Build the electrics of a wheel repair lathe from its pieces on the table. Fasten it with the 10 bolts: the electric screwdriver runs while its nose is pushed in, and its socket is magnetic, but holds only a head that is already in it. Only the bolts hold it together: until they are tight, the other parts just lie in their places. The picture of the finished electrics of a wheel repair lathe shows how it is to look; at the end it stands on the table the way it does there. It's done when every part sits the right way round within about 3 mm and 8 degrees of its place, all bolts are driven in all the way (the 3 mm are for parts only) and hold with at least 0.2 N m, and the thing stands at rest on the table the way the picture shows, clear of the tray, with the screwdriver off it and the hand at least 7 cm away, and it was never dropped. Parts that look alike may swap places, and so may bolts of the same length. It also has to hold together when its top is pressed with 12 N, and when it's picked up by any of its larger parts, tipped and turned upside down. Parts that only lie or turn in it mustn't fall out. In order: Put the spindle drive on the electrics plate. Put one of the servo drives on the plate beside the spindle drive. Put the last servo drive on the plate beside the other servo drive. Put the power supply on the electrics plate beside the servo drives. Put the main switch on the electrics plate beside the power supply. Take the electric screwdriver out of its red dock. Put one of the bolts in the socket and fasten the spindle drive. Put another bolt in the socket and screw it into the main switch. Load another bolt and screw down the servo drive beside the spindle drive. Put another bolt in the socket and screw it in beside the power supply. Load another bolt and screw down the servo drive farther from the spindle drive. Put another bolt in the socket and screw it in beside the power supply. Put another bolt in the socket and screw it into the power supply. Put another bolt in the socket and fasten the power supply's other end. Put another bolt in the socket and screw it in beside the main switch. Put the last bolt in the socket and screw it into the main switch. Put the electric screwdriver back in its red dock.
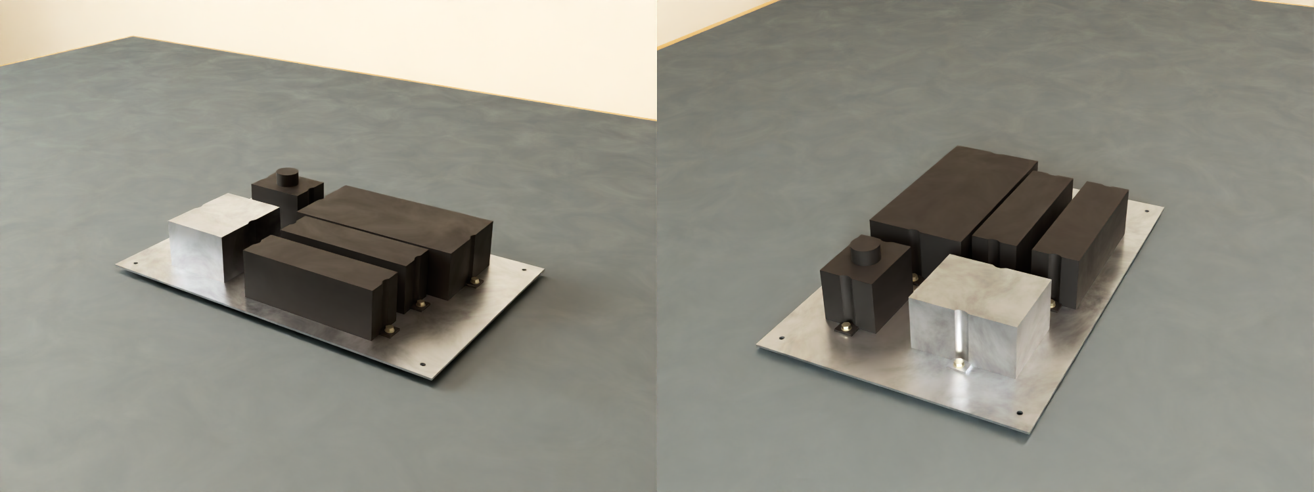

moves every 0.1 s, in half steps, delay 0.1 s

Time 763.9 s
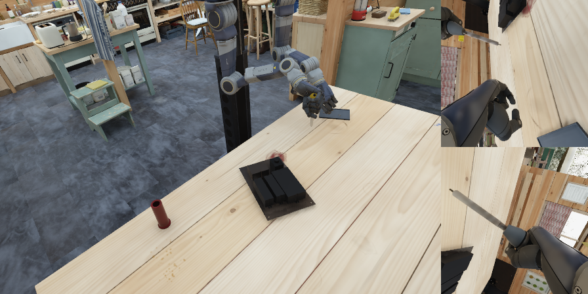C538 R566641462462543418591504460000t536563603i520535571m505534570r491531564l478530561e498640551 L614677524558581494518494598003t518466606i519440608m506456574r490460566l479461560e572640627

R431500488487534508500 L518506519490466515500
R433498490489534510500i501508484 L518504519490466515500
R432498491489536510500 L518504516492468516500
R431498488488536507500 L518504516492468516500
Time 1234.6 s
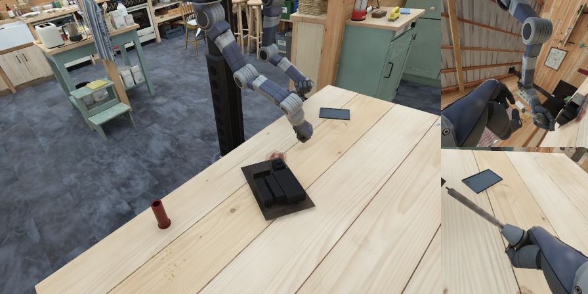C538 R566687492472590533595532494000t536563603i520535570m505534570r491531564l477533559e515629539 L579662535485523404537592516003t518466607i518440608m506456574r490460566l478461560e555640637

hold
Rl502509495
Rm501510491
hold
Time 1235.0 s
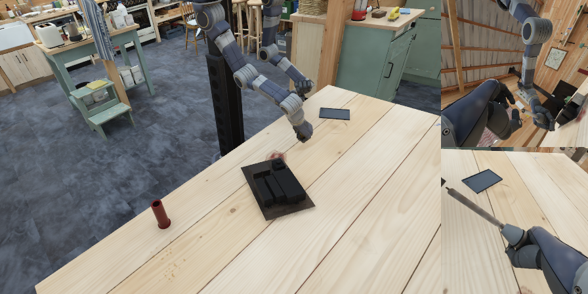C538 R566687492472590533595532494000t536563603i520536570m506534570r491531564l478533559e515629539 L579662535485523404537592516003t518466607i518440608m506456574r490460566l478461560e555640637

hold
hold
hold
Rm500510490
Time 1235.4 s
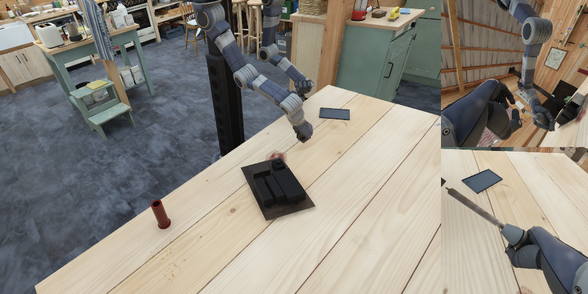C538 R566687492472590533595532494000t536563603i520536570m506534570r491531564l478533559e515629539 L579662535485523404537592516003t518466607i518440608m506456574r490460566l478461560e555640637

hold
Rr500509484l501509495
hold
Rm499510490
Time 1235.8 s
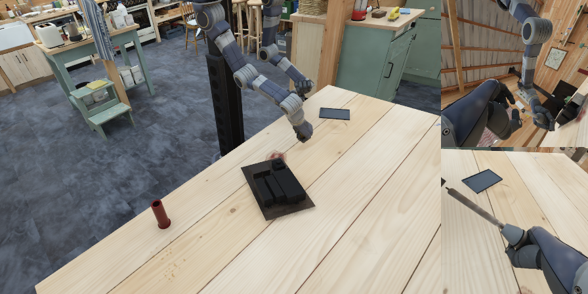C538 R566687492472590533595532494000t536563603i520536570m506534570r491531564l478533559e515629539 L579662535485523404537592516003t518466607i518440608m506456574r490460566l478461560e555640637

hold
hold
hold
hold
